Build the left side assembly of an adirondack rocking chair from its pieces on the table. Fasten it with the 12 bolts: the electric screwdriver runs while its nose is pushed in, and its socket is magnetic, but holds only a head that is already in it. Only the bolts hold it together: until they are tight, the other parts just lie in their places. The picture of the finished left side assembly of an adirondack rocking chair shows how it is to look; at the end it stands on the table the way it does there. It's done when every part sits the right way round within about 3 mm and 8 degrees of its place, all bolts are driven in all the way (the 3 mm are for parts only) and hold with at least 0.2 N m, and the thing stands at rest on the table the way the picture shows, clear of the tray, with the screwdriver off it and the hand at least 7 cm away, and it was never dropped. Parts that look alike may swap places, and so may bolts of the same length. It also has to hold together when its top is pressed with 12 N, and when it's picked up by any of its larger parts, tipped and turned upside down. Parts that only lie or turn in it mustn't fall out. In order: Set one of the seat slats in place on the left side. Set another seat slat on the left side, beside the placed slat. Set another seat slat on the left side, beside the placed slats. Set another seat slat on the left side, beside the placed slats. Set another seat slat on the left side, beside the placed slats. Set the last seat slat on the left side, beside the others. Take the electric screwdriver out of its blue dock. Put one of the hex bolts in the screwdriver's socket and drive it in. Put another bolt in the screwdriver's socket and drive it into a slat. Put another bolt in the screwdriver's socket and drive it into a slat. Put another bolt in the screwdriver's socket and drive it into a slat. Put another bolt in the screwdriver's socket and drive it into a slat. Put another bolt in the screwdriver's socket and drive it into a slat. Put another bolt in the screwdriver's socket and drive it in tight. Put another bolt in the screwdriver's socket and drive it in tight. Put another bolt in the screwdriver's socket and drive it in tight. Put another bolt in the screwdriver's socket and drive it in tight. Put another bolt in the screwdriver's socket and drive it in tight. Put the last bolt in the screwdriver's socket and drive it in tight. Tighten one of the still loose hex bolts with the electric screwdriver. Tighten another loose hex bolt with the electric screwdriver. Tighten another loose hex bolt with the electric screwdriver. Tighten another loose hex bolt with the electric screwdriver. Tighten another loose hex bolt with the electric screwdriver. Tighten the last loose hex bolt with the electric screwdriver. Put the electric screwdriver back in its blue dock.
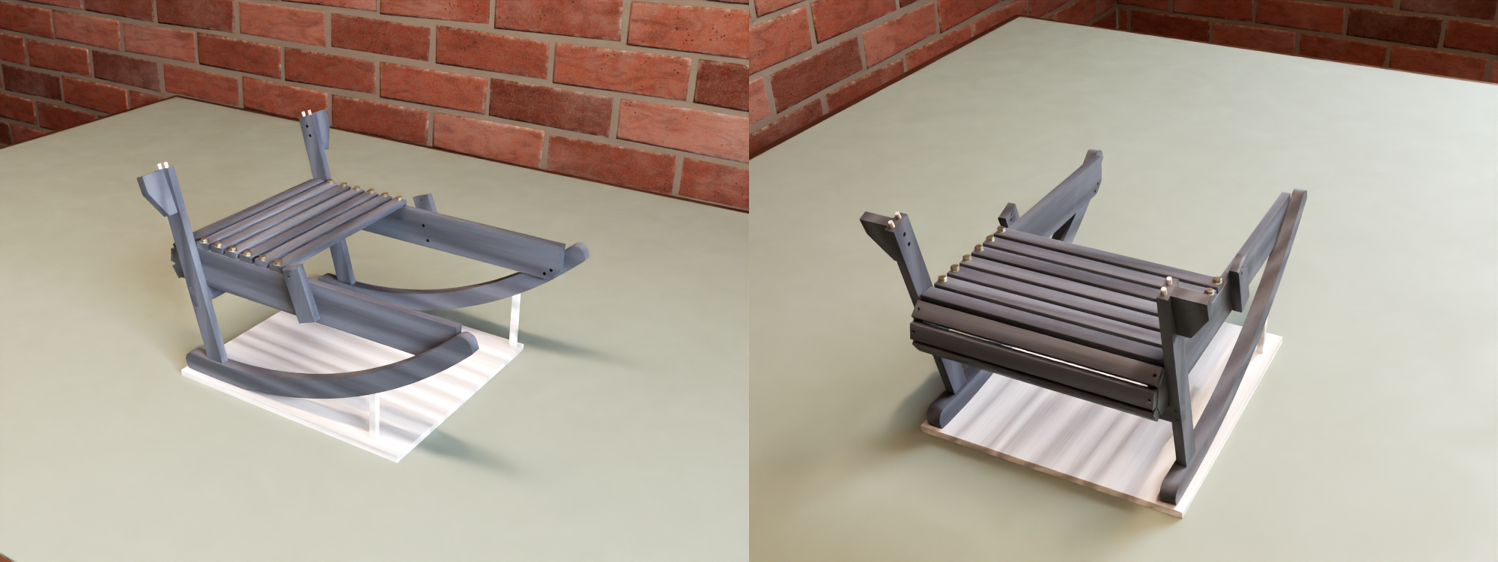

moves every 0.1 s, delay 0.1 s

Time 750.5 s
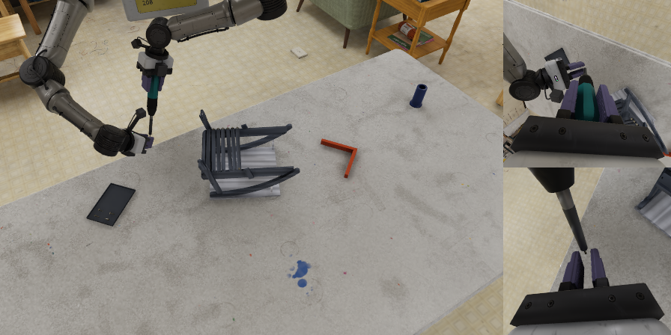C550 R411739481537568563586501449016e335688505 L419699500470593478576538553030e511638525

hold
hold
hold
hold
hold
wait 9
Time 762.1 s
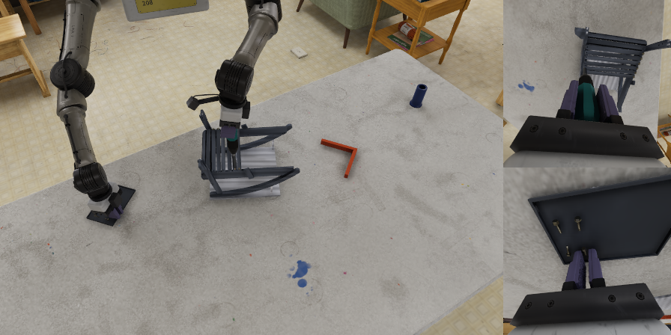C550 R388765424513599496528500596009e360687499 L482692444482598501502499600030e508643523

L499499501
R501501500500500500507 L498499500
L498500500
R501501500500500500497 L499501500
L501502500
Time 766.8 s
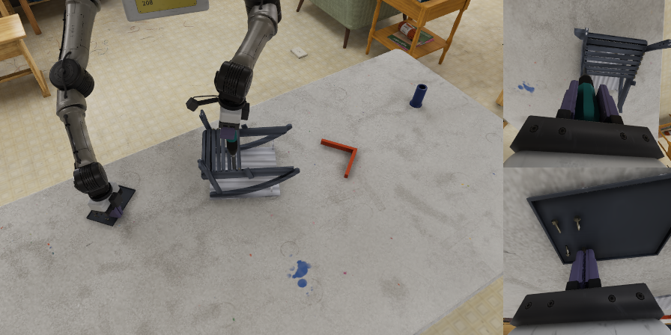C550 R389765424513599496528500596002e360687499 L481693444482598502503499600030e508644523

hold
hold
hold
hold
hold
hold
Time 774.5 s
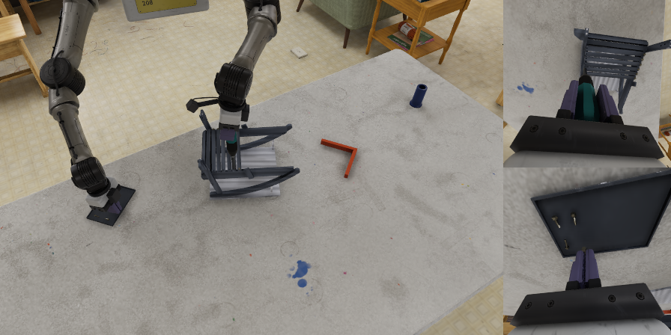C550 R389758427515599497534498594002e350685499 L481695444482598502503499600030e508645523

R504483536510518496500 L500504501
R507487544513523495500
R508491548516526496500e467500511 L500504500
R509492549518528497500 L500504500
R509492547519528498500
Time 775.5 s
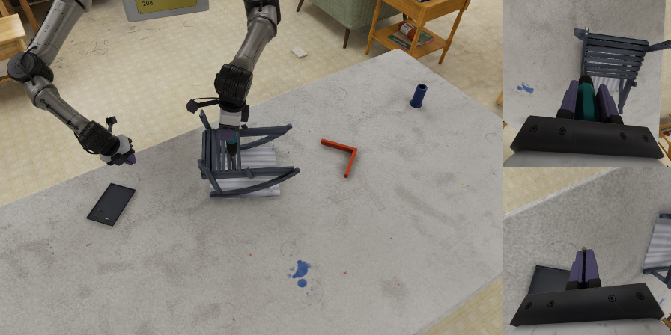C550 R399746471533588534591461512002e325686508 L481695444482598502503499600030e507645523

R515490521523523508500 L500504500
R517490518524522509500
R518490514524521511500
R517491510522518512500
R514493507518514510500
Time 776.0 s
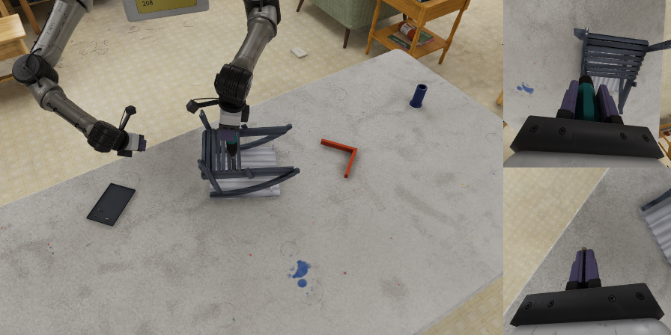C550 R408741480536575556591485461002e331688506 L481695444482598502503499600030e507645523

R510494505514511508500 L500504500
R506496504510508505500
R504498502506504503500
hold
hold
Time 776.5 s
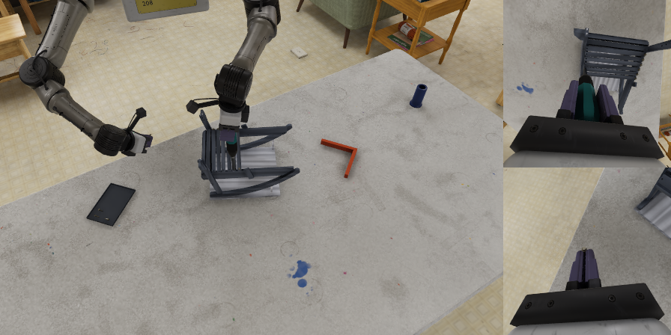C550 R411739481537568563586500449002e335689505 L481695444482598502503498600030e507645523

R499500501500500500500 L500504501
hold
hold
L500502500
L500500500
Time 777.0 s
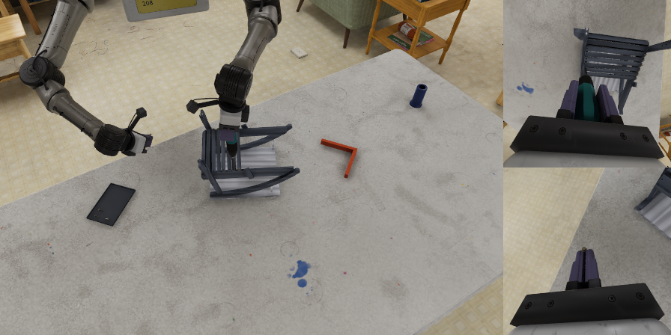C550 R411739481537568563586500449002e335689505 L481695444482598502503499600030e508645523

L500499501
L500500501
hold
hold
hold
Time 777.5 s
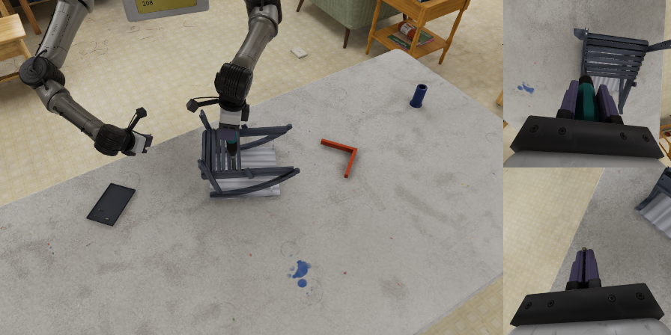C550 R411739482537568563586500449002e335689505 L481695444482598501503499600030e508645523

hold
hold
hold
hold
hold
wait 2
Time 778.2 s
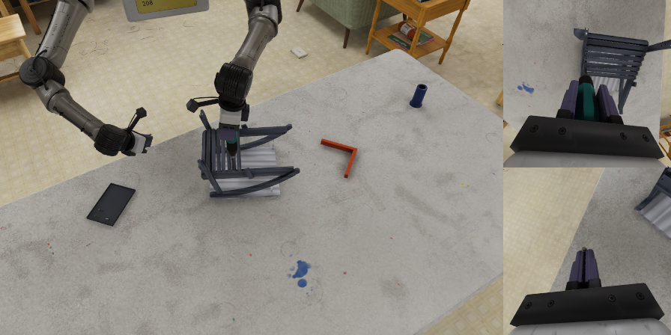C550 R411739481537568563586500449002e335689505 L481695444482598501503499600030e508645523

hold
hold
hold
hold
hold
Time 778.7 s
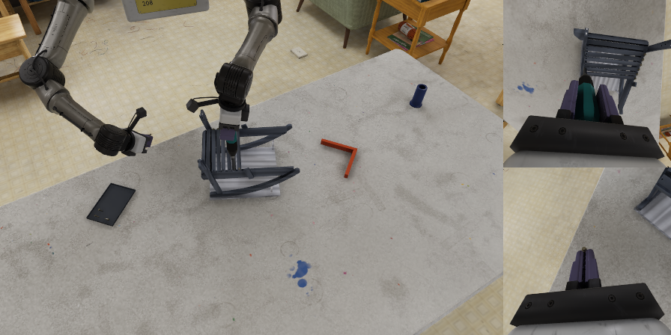C550 R411739481537568563586500449002e335689505 L481695444482598501503499600030e508645523

hold
hold
hold
hold
hold
hold
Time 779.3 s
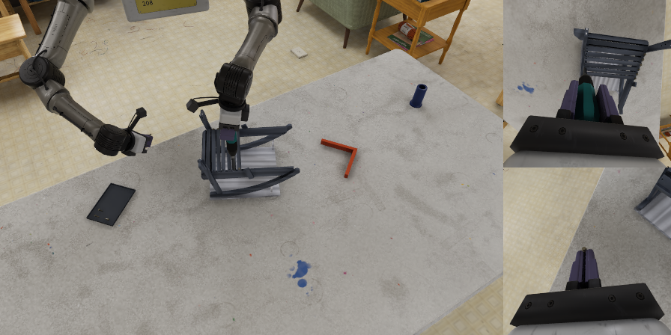C550 R411739481537568563586500449002e335689505 L481695444482598501503499600030e508645523

hold
hold
hold
hold
hold
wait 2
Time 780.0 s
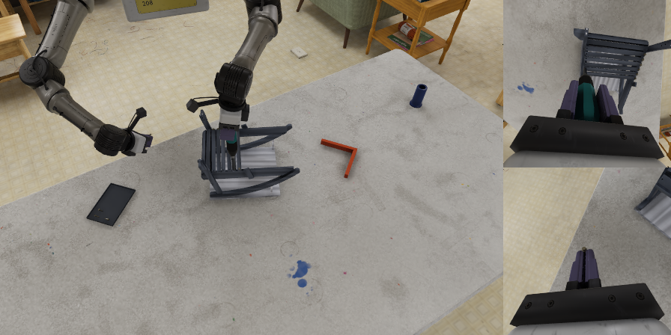C550 R411739481537568563586500449002e335689505 L481695444482598501503499600030e508645523

hold
hold
hold
hold
hold
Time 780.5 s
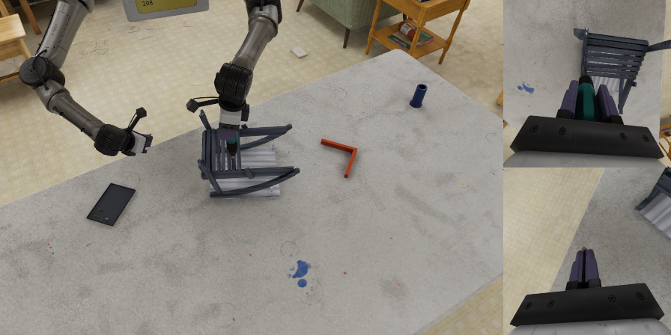C550 R411739481537568563586500449002e335689505 L481695444482598501503499600030e508645523

hold
hold
hold
hold
hold
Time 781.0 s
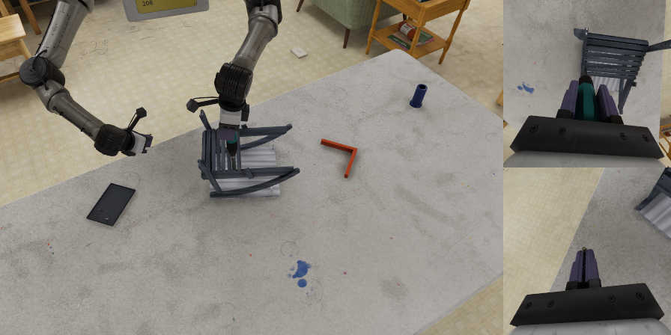C550 R411739481537568563586500449002e335689505 L481695444482598501503499600030e508645523

hold
hold
hold
hold
hold
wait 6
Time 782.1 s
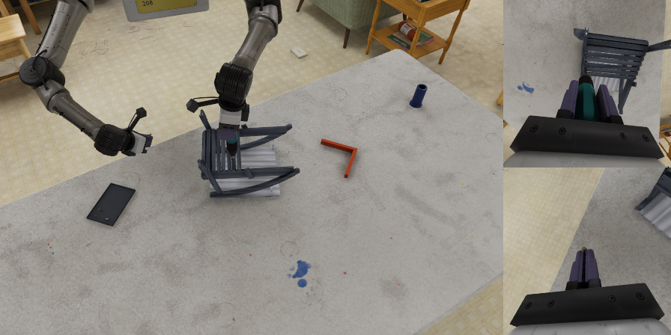C550 R411739481537568563586500449002e335689505 L481695444482598501503499600030e508645523

hold
hold
hold
hold
hold
hold
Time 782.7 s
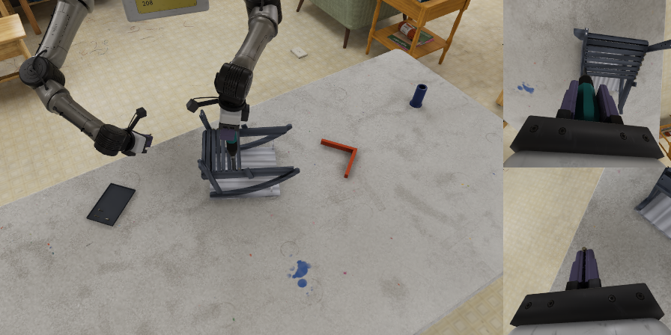C550 R411739481537568563586500449002e335689505 L481695444482598501503499600030e508645523

hold
hold
hold
hold
hold
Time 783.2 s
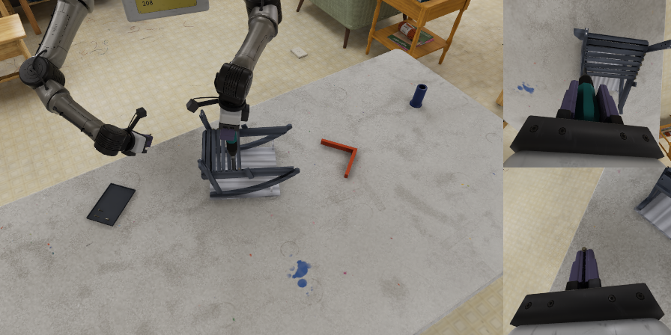C550 R411739481537568563586500449002e335689505 L481695444482598501503499600030e508645523

hold
hold
hold
hold
hold
hold
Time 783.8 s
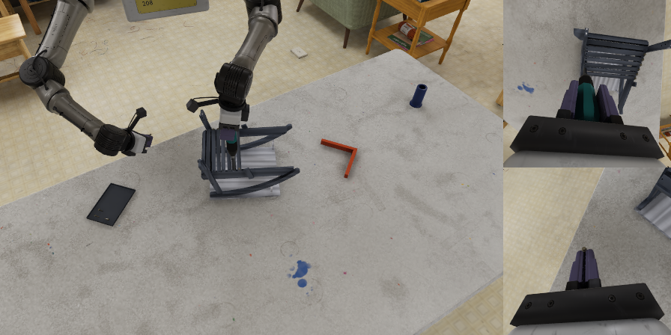C550 R411739481537568563586500449002e335689505 L481695444482598501503499600030e508645523

hold
hold
hold
hold
hold
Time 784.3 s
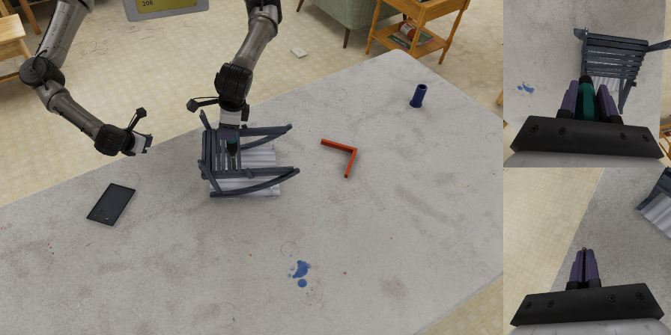C550 R411739481537568563586500449002e335689505 L481695444482598501503499600030e508645523

L499501502498500499500
L499501505496500499500
L499500508493500499500
L499500510492500499500
L499501512491500499500
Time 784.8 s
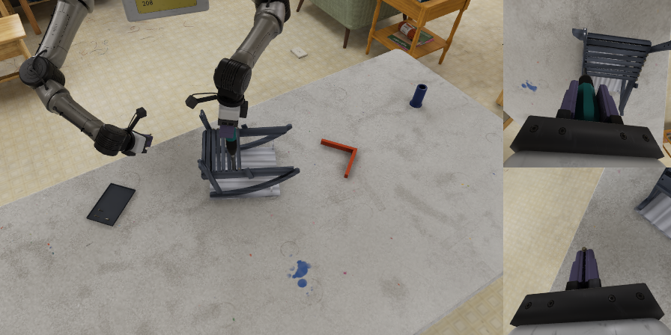C550 R411739482537568563586500449002e335689505 L480695447484598493503508600030e518643527

R500500499 L498502512490500498500
L498503512490500498500
L498503511490500498500
L498503512490500498500
L499504512490500498500
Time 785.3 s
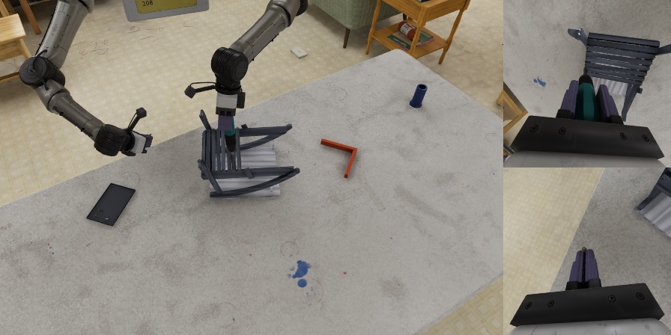C550 R411739481537568563586500449002e335689505 L479696454487596474503526596030e530640534

L500505512490500498500
L500505511491500498500
L500505510491500498500e510496508
L500506510491500498500
L499506510492500498500
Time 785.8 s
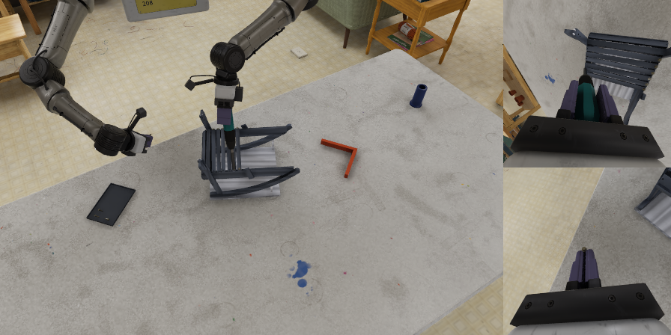C550 R411739482537568563586500449002e335689505 L478699461490590457504544590030e537639539

L499504507494500498500
L500502505496500499500
L501500502
L500498502500499499500
L498495504
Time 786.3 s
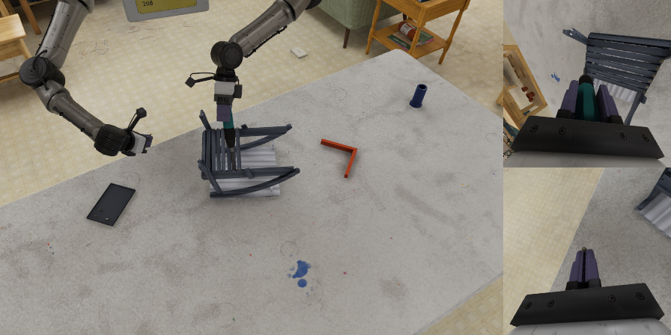C550 R411739481537568563586500449002e335689505 L478700464491587451504550587030e539639541

L495494506
L490493510
L487493511
L489494509
L493496506
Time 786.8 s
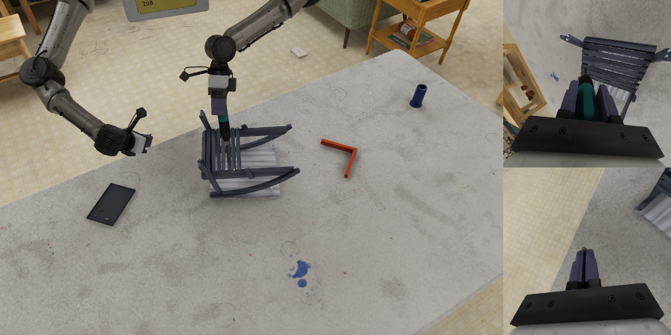C550 R411739481537568563586500449002e335689505 L473697469492587451504549587030e539637541

hold
hold
hold
L500499500
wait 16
L498498501500501500500
L494498502500503499500
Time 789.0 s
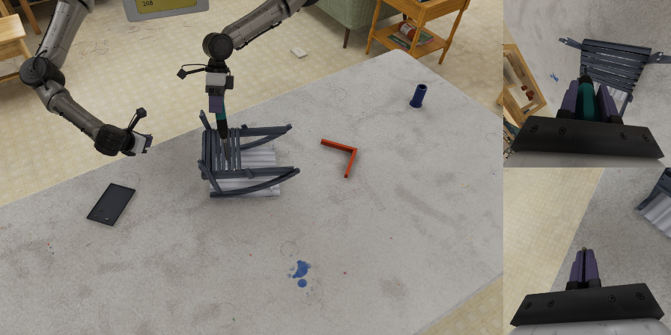C550 R411739481537568563586500449002e335689505 L472697470492587451504549587030e539637541

L487497505500506499500
L481496508501509498500
L474495512501513497500e489491493
L469495514501516497500
L467494517502517497500
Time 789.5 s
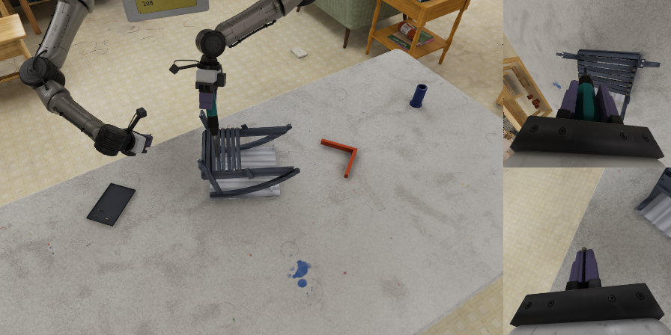C550 R411739481537568563586500449002e335689505 L462695474487588454521547585030e534634538

L466493519502517497500
L466493521501518497500
L466494523501519497500
L467494525502519496500e483490491
L467494526501520496500
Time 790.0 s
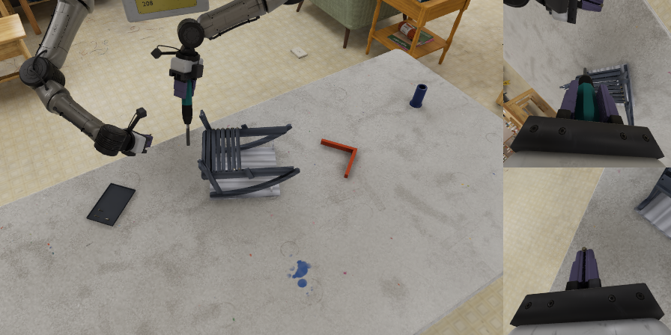C550 R411739481537568563586500449002e335689505 L445692485478590463549543576030e528631534

L468493526501520497500
L470494526501519497500
L474496523500517497500
L478500520500516498500
L481503514501513499500e487499494
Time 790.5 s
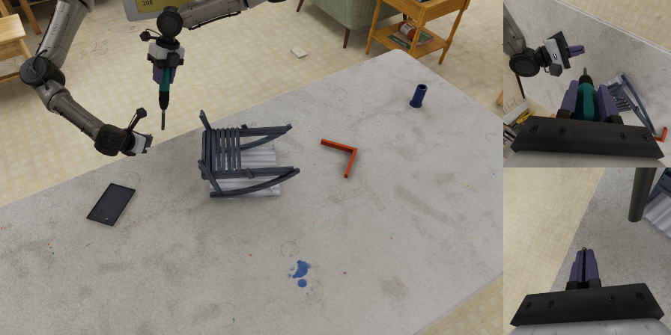C550 R411739481537568563586500449002e335688505 L427690500473593474577537552030e517628529

L485506509501510499500
L490506504500506499500
L495506500
L498503498499501500500
hold
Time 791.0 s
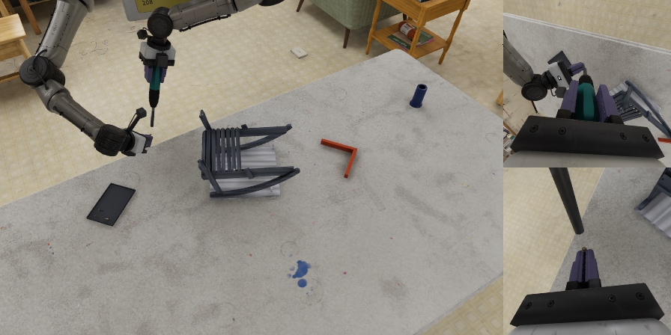C550 R411739481537568563586500449002e335688505 L421693503471593479584535542030e512629527

L500499500
hold
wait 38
L500500499
L499502498500499500500
L498506497
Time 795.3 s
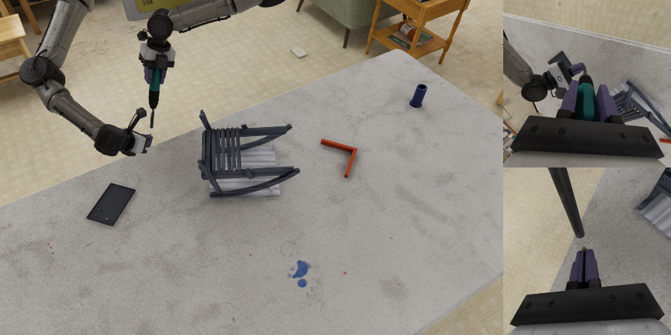C550 R411739481537568563586500449002e335688505 L421694503471593479584535542030e512630526

L497508497500499501500
L497509497500499501500
L498508497500499501500
L499505497
L499503498
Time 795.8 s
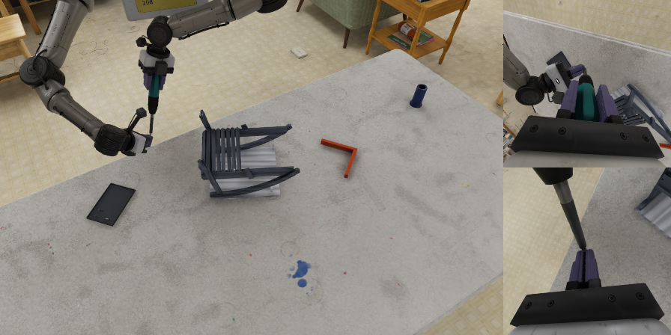C550 R411739481537568563586500449002e335688505 L420699501470593479583536543030e511633525

L499501499
R500499500 L499500500
hold
L500499499
hold
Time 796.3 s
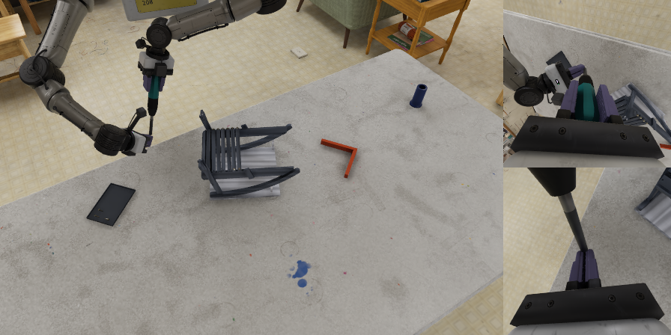C550 R411739482537568563586500449002e335688505 L419699501470593478583536543030e510633525

hold
hold
L501499500
hold
L500499500
hold
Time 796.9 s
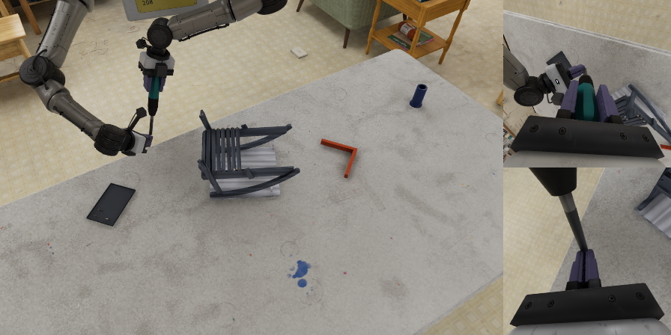C550 R411739482537568563586500449002e335688505 L419699501470593479583536543030e511634525

hold
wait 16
R500501500500500500514
hold
hold
hold
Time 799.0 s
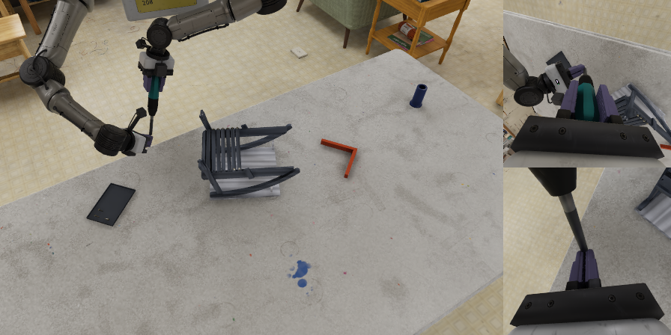C550 R411739482537568563586500449002e335688505 L419699501470593479583536543030e510634525

hold
L500499500
hold
hold
hold
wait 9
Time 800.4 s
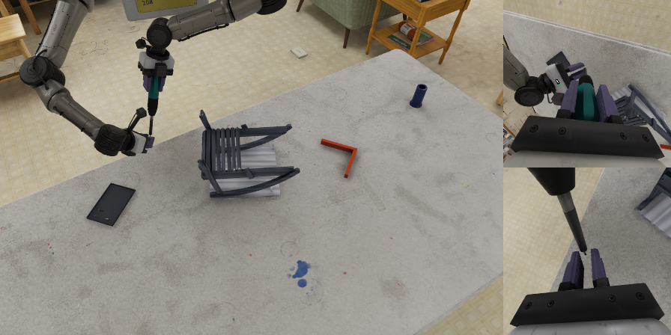C550 R411739482537568563586500449016e335688505 L419699501470593479583536543030e510634525

hold
hold
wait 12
R500499498 L500498500
R498498496 L501496501
R496496492499499500500 L503492501500499500500
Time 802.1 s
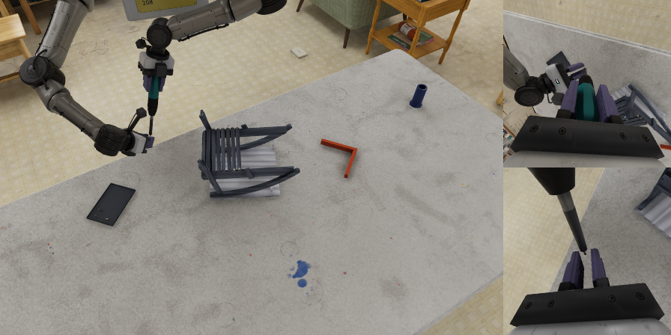C550 R411739481537568563586500449016e335688505 L419699501470593479583536543030e511633525

R493495487498497500497 L505490500501498500500
R490496482496494499500 L510488495502496500500
R487498479493490498500 L515486490503493500500
R483502476489484497497 L519487483504489500500
R481505473485478495500 L523489478505487500500
